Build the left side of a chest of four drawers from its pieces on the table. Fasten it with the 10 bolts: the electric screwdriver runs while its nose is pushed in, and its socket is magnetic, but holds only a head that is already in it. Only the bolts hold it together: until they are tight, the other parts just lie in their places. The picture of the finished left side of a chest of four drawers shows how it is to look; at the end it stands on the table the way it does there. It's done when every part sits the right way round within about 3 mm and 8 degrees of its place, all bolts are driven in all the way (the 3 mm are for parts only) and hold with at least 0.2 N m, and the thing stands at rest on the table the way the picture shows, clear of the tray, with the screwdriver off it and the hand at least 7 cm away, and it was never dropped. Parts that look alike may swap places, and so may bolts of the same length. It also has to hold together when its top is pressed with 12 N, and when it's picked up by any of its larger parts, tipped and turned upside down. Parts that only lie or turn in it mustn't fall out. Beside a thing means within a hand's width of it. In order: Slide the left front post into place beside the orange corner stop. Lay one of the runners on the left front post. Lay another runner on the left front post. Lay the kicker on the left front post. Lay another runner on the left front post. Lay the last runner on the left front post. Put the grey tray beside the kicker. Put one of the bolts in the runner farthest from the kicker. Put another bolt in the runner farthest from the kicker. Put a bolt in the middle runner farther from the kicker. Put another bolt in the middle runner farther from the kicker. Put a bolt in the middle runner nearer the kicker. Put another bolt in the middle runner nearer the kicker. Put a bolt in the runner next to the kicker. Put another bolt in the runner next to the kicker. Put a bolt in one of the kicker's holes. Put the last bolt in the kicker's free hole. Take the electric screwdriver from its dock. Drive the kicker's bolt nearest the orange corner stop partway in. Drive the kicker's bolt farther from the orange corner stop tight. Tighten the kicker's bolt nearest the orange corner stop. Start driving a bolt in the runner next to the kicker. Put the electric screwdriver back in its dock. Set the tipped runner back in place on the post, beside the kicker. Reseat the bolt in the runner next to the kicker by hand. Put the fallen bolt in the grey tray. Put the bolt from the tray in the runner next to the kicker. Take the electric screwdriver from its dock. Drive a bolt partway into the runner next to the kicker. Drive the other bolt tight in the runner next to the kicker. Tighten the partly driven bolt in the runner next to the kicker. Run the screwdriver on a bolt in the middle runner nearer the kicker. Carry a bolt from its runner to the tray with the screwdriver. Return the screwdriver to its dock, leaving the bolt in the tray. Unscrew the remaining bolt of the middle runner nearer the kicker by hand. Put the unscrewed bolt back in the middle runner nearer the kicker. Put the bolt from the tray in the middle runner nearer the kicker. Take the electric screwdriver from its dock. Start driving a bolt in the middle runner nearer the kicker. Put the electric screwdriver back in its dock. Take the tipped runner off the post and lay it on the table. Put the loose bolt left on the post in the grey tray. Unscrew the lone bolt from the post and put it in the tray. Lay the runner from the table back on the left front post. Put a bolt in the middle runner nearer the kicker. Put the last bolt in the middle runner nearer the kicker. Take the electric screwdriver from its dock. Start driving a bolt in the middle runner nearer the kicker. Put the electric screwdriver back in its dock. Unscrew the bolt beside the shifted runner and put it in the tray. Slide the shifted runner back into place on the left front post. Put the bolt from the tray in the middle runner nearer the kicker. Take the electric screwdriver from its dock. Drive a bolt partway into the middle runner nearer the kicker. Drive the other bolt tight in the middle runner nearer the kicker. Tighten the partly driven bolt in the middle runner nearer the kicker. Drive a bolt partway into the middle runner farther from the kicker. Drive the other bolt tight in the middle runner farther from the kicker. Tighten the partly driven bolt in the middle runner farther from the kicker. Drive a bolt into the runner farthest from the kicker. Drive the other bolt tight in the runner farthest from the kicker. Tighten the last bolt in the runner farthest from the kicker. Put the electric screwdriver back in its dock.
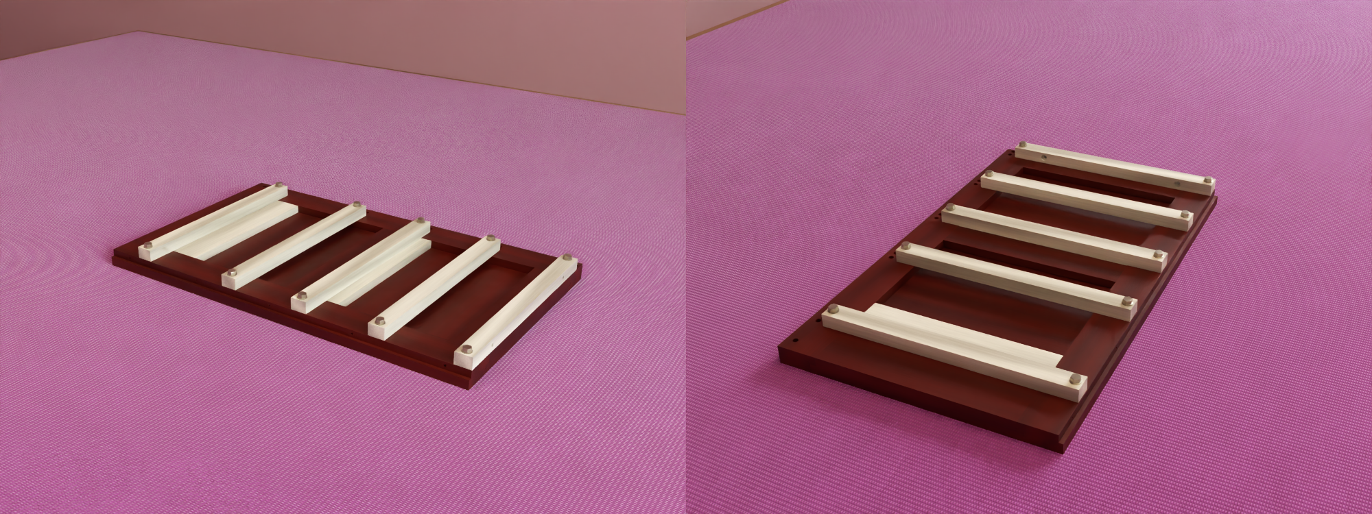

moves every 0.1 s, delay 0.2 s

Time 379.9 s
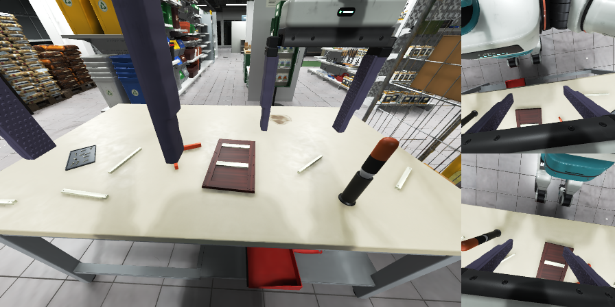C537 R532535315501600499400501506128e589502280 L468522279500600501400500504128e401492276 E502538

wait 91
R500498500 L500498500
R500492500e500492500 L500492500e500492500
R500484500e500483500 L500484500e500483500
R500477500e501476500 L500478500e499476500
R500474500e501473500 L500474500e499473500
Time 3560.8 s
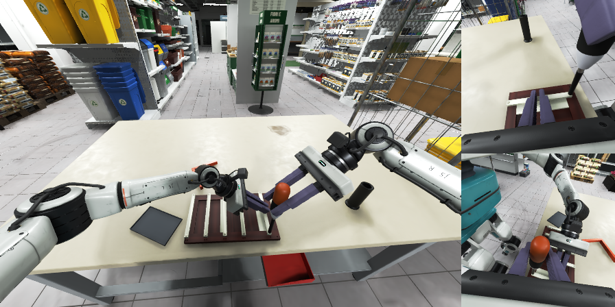C538 R526590309426564480475501597036e624564268 L533625332574568503505498400008e421567290 E496538

hold
hold
hold
hold
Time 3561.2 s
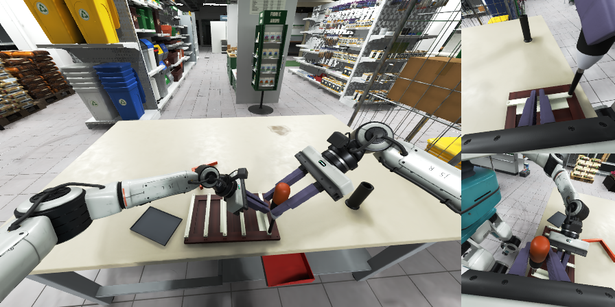C538 R526590309426564480475501597036e624564268 L533625332574568503505498400008e421567290 E496538

hold
hold
hold
hold
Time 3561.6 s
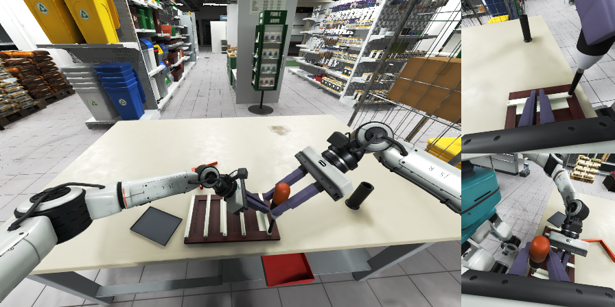C538 R526590309426564480475501597036e624564268 L533625332574568503505498400008e421567290 E496538

hold
hold
hold
hold
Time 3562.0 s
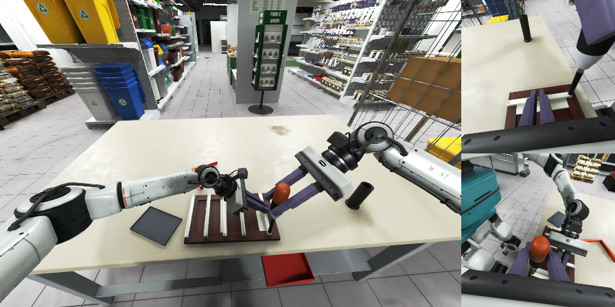C538 R526590309426564480475501597036e624564268 L533625332574568503505498400008e421567290 E496538

hold
hold
hold
hold
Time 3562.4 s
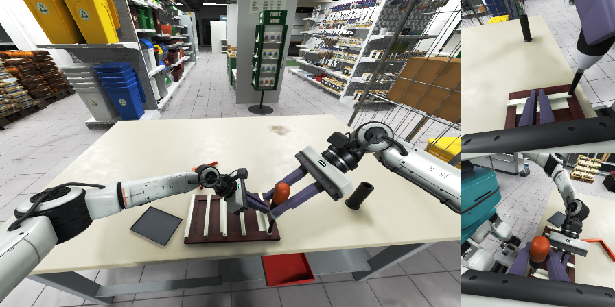C538 R526590309426564480475501597036e624564268 L533625332574568503505498400008e421567290 E496538

hold
hold
hold
hold
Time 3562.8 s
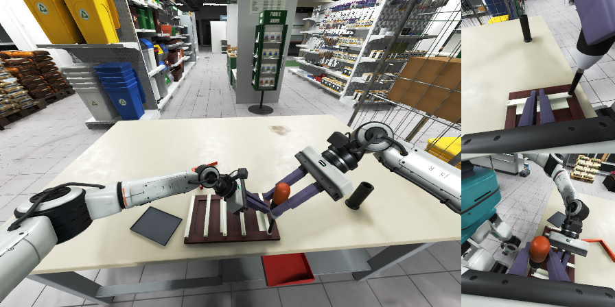C538 R526590309426564480475501597036e624564268 L533625332574568503505498400008e421567290 E496538

hold
hold
hold
hold
